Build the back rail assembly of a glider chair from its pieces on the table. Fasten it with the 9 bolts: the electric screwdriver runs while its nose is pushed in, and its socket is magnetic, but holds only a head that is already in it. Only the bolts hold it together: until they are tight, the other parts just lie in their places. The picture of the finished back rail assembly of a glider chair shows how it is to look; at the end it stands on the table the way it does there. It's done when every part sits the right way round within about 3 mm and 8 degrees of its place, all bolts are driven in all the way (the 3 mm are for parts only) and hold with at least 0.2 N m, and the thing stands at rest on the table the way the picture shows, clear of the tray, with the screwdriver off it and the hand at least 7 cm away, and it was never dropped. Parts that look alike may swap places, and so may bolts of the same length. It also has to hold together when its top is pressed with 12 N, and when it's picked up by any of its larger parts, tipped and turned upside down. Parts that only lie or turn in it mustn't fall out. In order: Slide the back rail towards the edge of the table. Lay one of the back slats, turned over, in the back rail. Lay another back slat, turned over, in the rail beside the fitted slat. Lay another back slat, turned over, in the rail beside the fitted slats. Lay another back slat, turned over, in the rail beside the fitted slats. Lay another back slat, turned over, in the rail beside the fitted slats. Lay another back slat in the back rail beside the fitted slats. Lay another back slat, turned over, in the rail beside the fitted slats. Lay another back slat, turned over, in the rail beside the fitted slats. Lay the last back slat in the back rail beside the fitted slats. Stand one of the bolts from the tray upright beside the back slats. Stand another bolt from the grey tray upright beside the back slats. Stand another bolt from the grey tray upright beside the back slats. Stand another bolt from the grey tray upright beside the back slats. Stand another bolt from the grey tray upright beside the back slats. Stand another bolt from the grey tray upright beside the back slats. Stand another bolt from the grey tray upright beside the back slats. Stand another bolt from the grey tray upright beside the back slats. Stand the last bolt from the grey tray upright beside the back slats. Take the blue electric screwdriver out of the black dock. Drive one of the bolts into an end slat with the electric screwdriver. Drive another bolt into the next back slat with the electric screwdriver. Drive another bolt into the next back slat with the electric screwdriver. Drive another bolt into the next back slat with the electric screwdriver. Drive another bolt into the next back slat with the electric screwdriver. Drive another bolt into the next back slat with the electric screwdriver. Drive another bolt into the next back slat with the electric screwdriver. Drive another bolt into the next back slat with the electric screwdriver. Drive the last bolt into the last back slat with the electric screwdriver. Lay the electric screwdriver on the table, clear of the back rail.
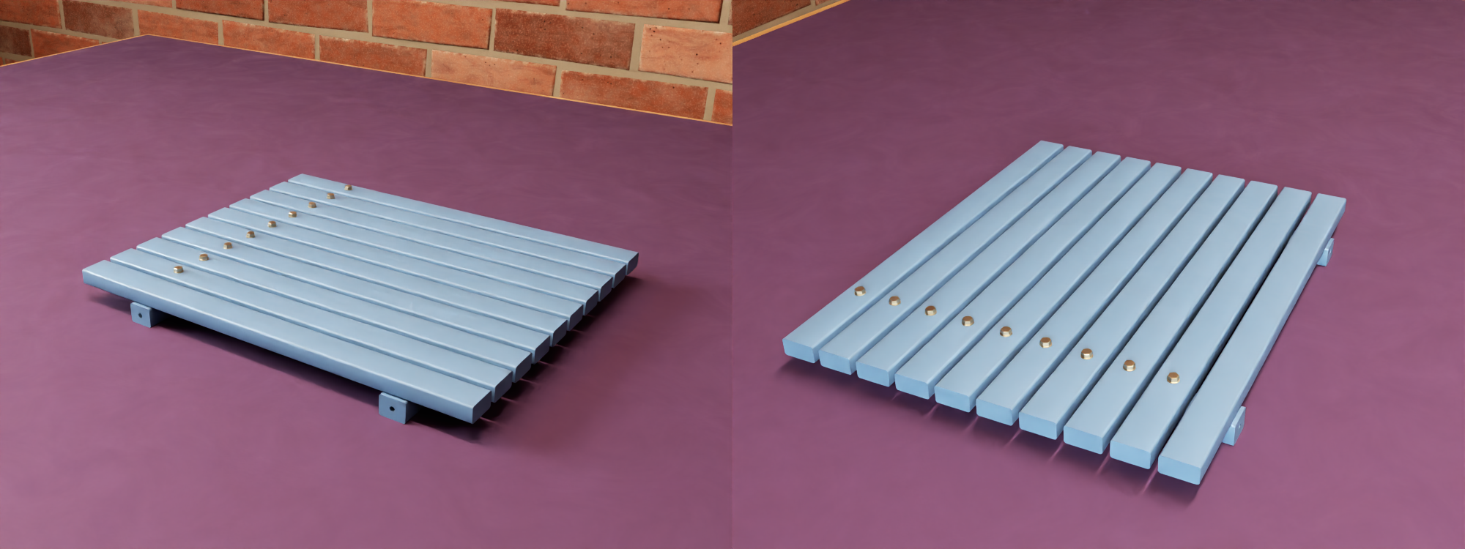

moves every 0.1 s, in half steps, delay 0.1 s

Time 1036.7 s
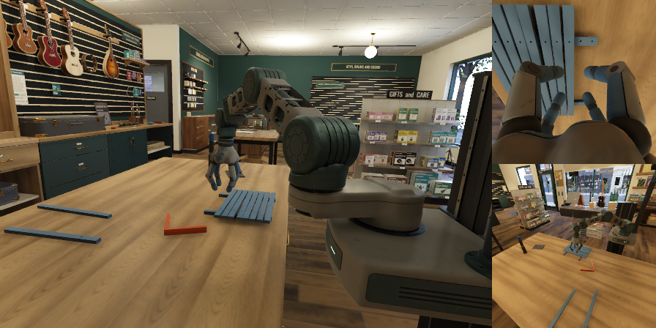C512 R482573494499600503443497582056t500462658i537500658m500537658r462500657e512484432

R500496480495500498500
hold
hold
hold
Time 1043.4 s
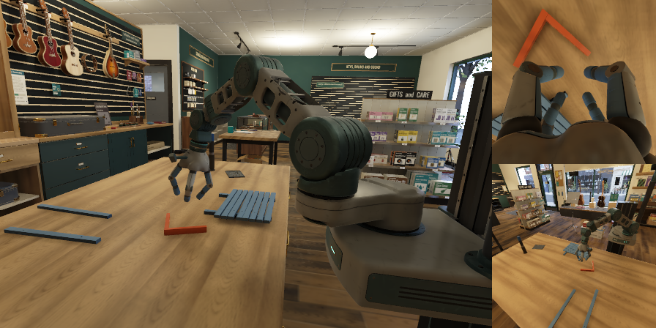C512 R448573467476597505498495600056t500462658i537500658m500537658r462500657e505480414

R414506435490540522500
R414504435488540523500
R413502433488538523500
R412504434486538524500
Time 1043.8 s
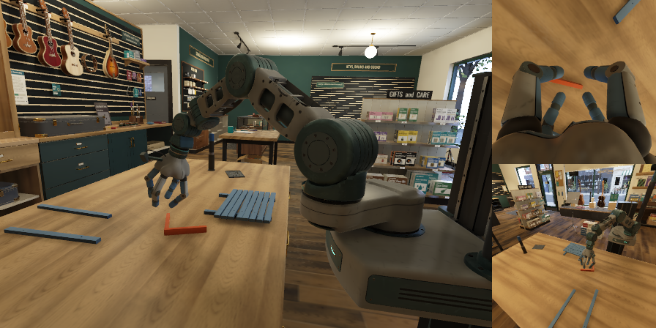C512 R429574453462592506528505596056t500462658i537500658m500537658r462500657e501482406

R412502434486538522500
R412502436484538523500
R412504436482536523500
R413504438482534523500e471530465
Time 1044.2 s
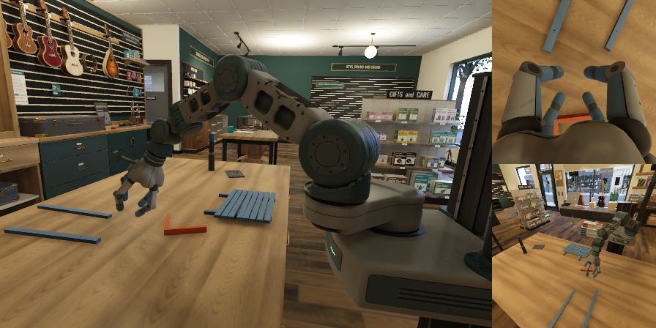C512 R409575439450586508551522583056t500462658i537500658m500537658r462500657e494485399

R417506441482532523500
R429506448483528521500
R445506461486524517500
R464506474491516510500
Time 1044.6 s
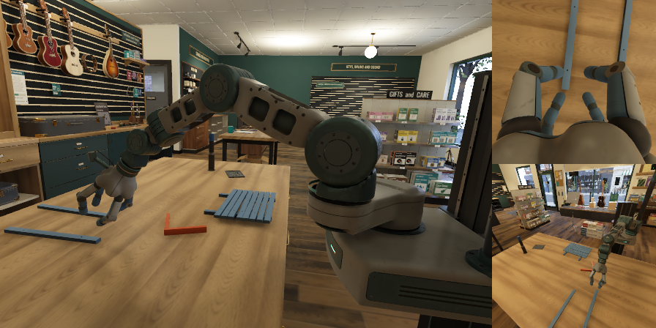C512 R393576427440579510563540566056t500462658i537500658m500537658r462500657e489491393

R482506484496508506500
hold
R498500501
hold
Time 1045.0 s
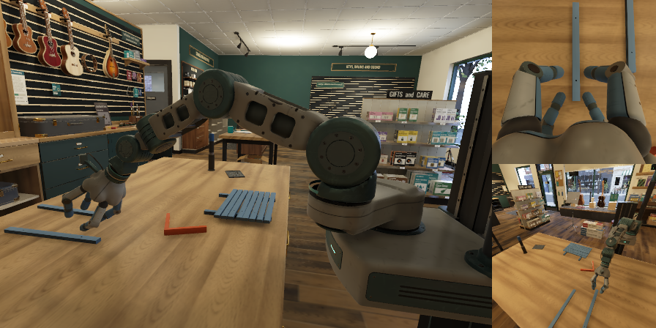C512 R389577424437577511565545561056t500462658i537500658m500537658r462500657e488492392

hold
hold
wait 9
R499506503
R497514503
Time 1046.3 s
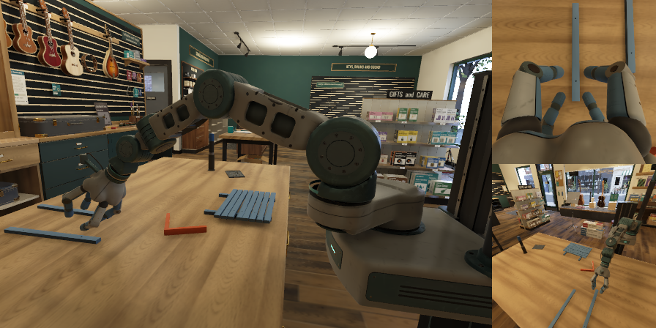C512 R389577425437577511565545561056t500462658i537500658m500537658r462500657e487493392

R494526505
R492534506
R492534506
R494530505
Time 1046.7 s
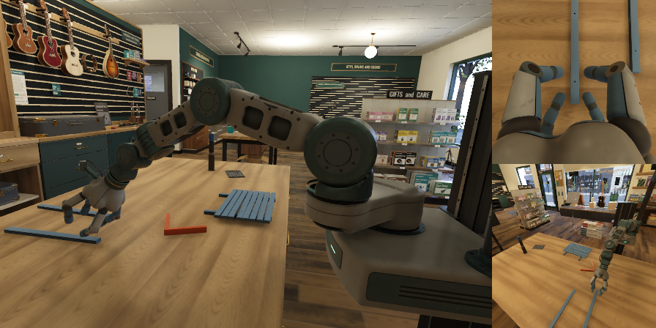C512 R387584426437577511565545561056t500462658i537500658m500537658r462500657e485497394

R497526503
R499522503
R500520500
R500516500
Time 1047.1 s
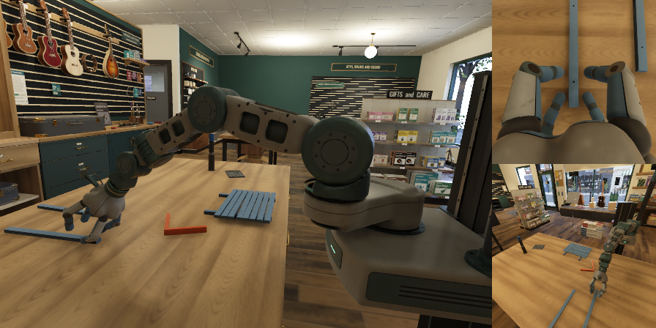C512 R387588426437577511565545561056t500462658i537500658m500537658r462500657e484501395

R500512500
R502508499
hold
hold
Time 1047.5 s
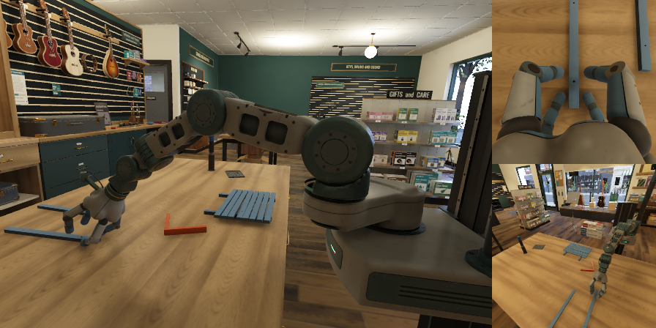C512 R387590426437577511565545561055t500462658i537500658m500536657r464500657e484501395

Rr499500501
hold
Rr498500501
R501506502m500502501
Rt500511500i489500500m500490501r510500501
R501508502t500513500i488500500m500489500r511500500
R498510501t500513500i488500500m500488500r512500500
R498508501t500502499i497500499m500497499r503500499
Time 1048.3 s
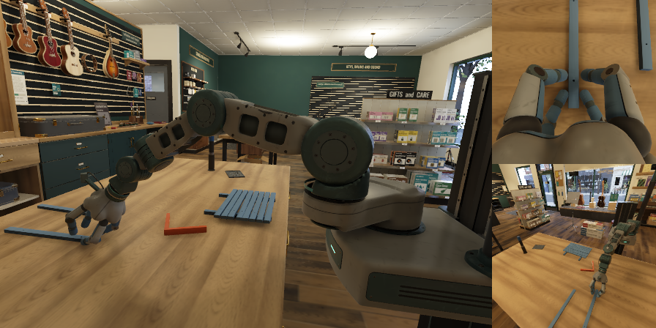C512 R387591426437577511565545561033t500475658i527500658m500526658r474500657e483502395

R498508501t500503498i495500498m500494498r506500498
R500510500t500505497i491500495m500489495r511500495
R500510500t500508496i487500494m500486494r514500494
hold
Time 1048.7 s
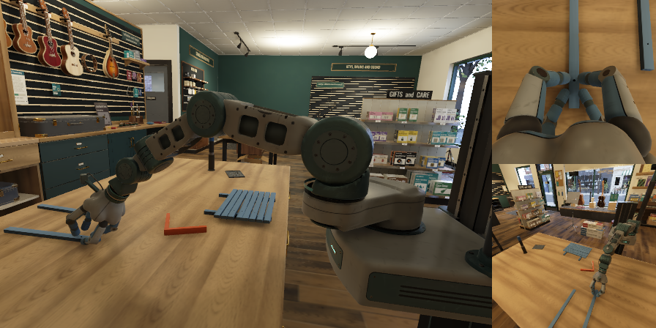C512 R387591426437577511565545561025t500480655i518500653m500524656r476500656e483503395

Ri495500498
Rt500501500
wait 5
R504508498
R510508498
R527508492
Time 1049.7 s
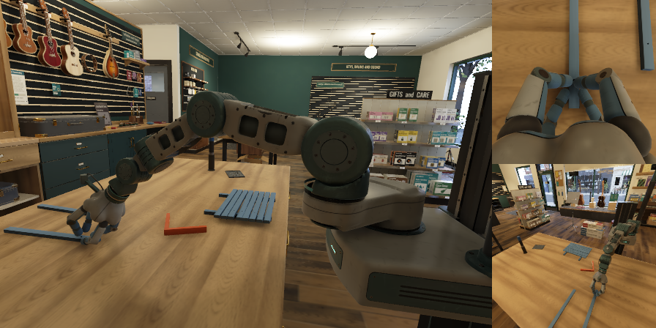C512 R387591426437576511565545561022t500483653i513500651m500524656r476500656e483502395

R549508487e527482486
R566506482
R580506478
R586508477
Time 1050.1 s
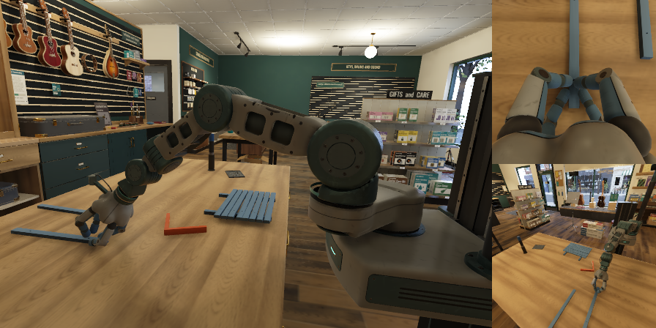C512 R399591423436576511565545561022t500483653i513500651m500524656r476500656e491496392

R589508478
R588508476
R591508477e550470489
R592508476
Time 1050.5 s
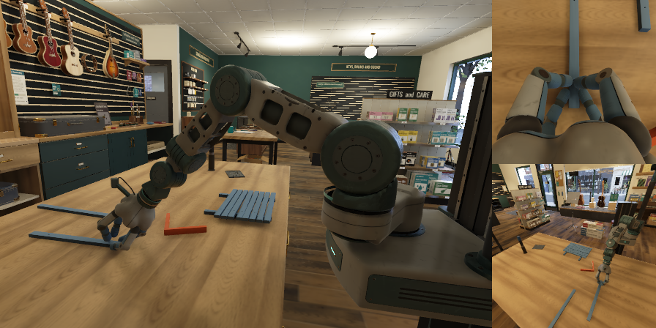C512 R415591419436576511565545561022t500483653i513500651m500524656r476500656e500488389

R592508476
R591508477
R591506477
R592506475
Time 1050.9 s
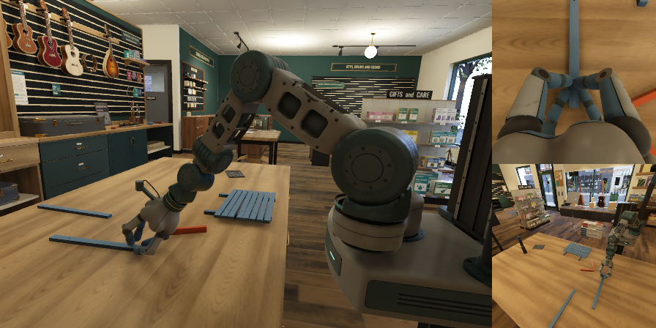C512 R433591414436576511565545561022t500483653i513500651m500524656r476500656e510482387

R589506474e549480496
R572506479
R553506485
R530506493
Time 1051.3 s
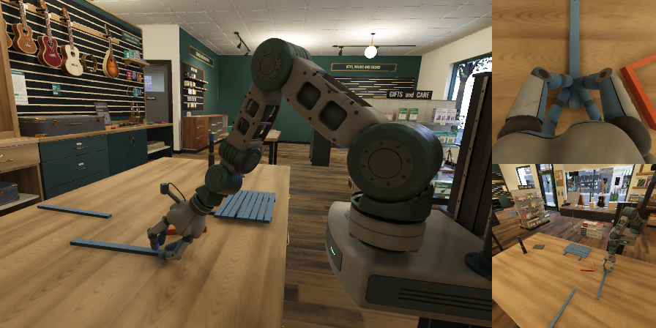C512 R449591410436576511565545561022t500483653i513500651m500524656r476500656e518478387

R514506496
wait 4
Ri501500500
R505502498t500495501i506500502m500494497r506500497
R505496498t500486503i516500505m500505500r495500500
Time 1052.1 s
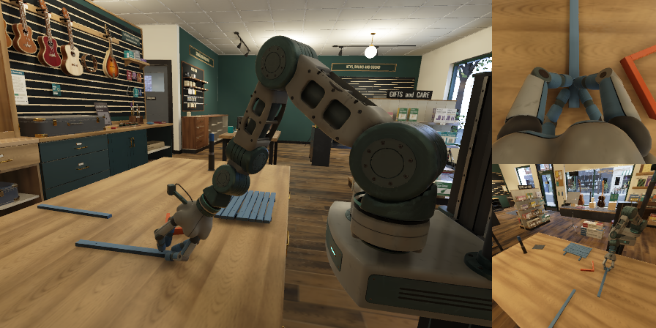C512 R451591409437577511565545561023t500482654i514500652m500524656r476500656e519477387

R504492498t500481504i522500506m500512501r487500501
R502490499t500485503i519500504m500513501r487500501
R500490500t500492501
R500492500m500504500
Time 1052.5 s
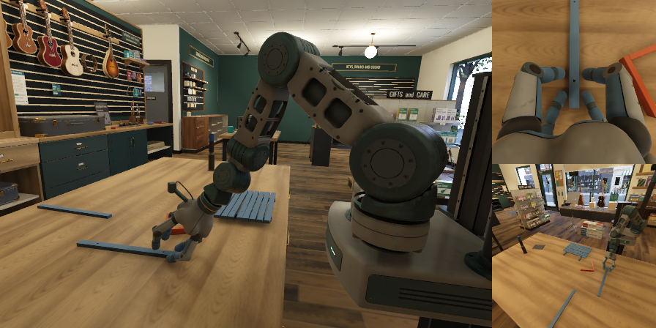C512 R452589409437577511565545561055t500463658i536500657m500537657r463500657e520476386

Rr499500500
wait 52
R500498500
R500494500
R500490500
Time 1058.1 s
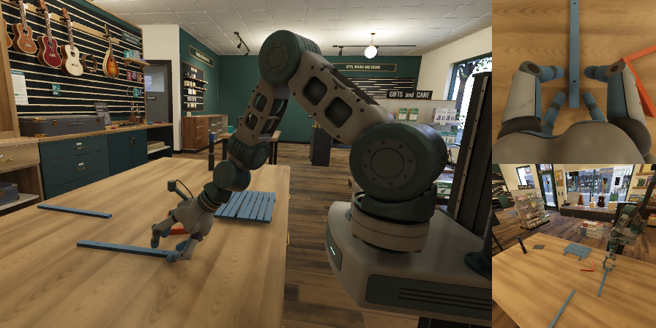C512 R452589409437577511565545561056t500463657i538500658m500538657r462500657e521475385

R500480500502498499500
R500470500504494498500
R500466500510484493500
R500466500519474489500
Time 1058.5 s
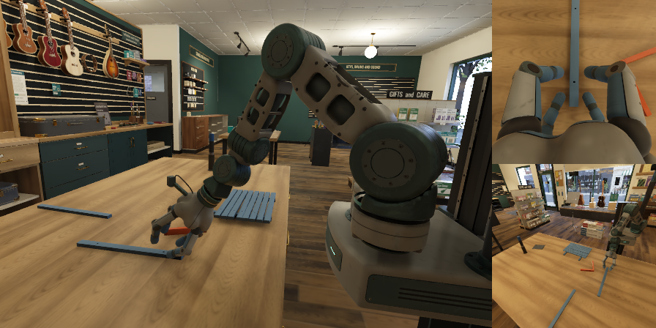C512 R452584409438577510563543564056t500463657i538500657m500538657r462500657e523471383

R498470501527464486500
R498474501529456483500
R497476503531452482500
R496476502531450482500e507492482
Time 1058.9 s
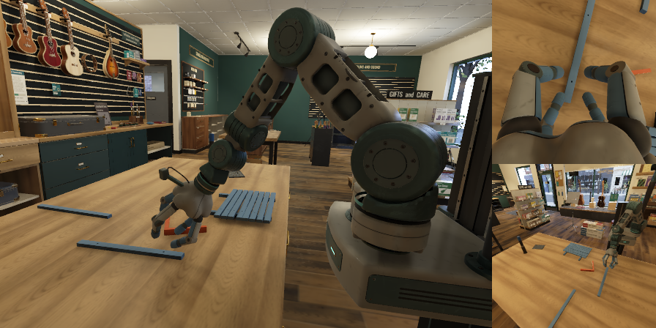C512 R452578409444582509545521587056t500463657i538500657m500538657r462500657e524467379

R496476502530448480500
R497478499529448481500
R496478502527448482500
R496478502527446482500
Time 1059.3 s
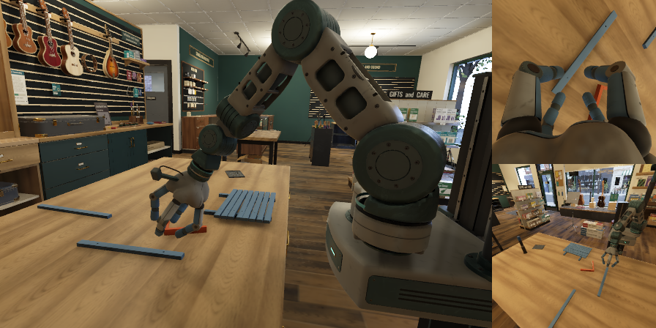C512 R452573409452588508510496599056t500463657i538500657m500538657r462500657e525465376

R496482502525446482500
R496486502523446483500
R496490502521444482500
R496492502521444482500
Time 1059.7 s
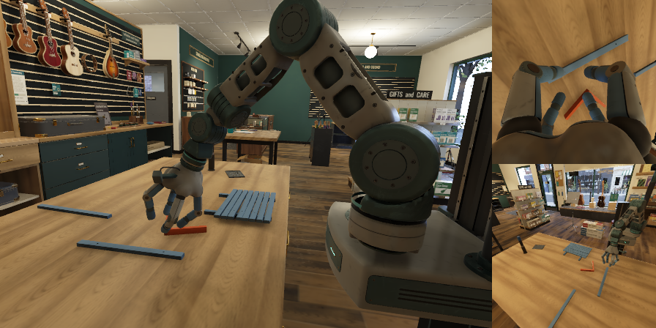C512 R451569410461592507468480593056t500463657i538500657m500538657r462500657e523465375

R496498500519444483500
R497500499519442483500e485512500
R496500502517442484500
R498500501515442485500
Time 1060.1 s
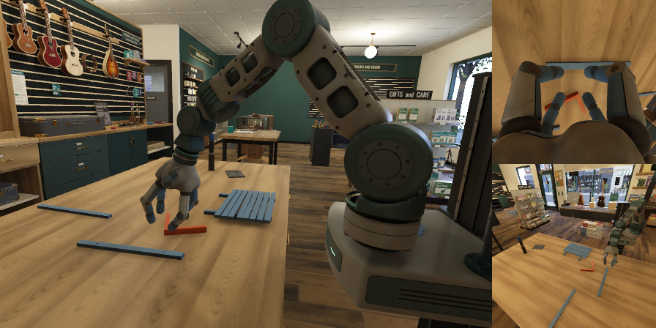C512 R451569410471595505430475567056t500463657i538500657m500538657r462500657e520466375

R496500502512442484500
R496500502512440484500
R498500501511440484500
R498500501509440485500
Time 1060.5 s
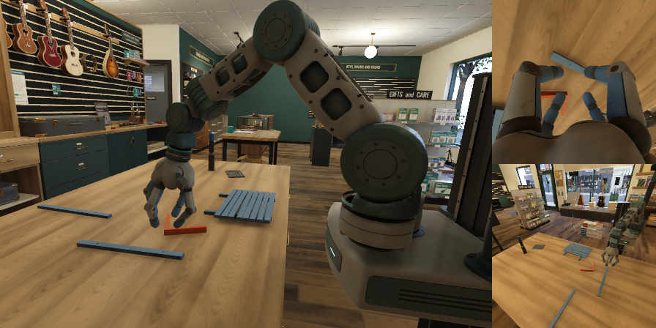C512 R450569410480598504406480528056t500463657i538500657m500538657r462500657e515468376

R496500502507440486500e480516504
R496500502506440484500
R497500499504440485500
R496500500502440486500
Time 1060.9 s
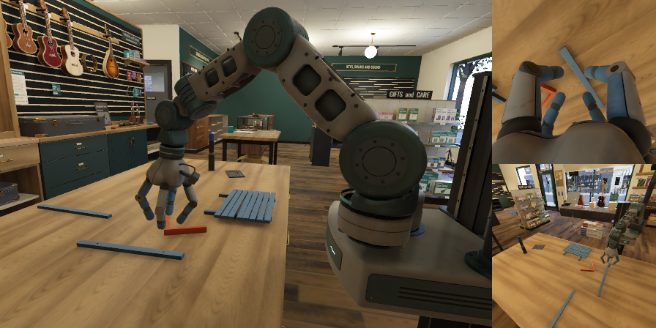C512 R450569410490600502402491483056t500462657i538500657m500538657r462500657e511470377

R498500501501446488500
R500500500502454490500
R499500498501466493500
R496500500500480496500
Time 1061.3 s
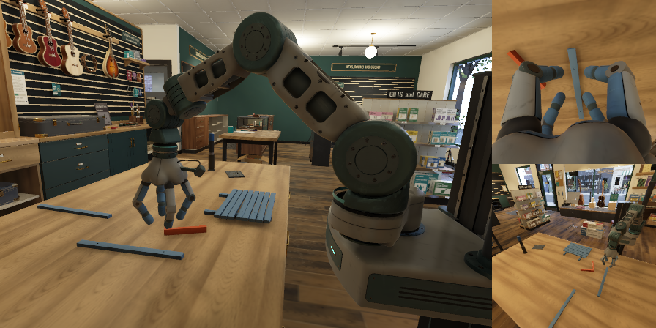C512 R450569410498600501415499447056t500463657i538500657m500538657r462500657e507472378

R498500501499492498500
R500500500499498498500
hold
R500500500500500500500
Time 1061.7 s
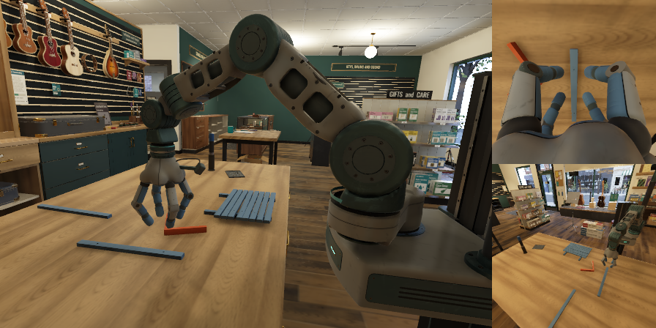C512 R449569410500600500419500442056t500463657i538500657m500538657r462500657e506472379

hold
hold
hold
hold
hold
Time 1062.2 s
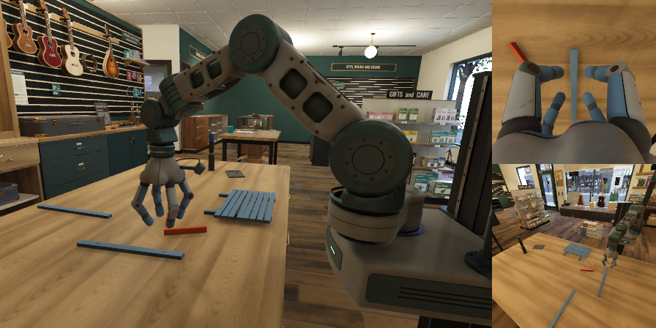C512 R449569410500600500418500442056t500463657i538500657m500538657r462500657e506472379

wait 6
R498502501
R492508501
R484516503
R474526505
R466534507
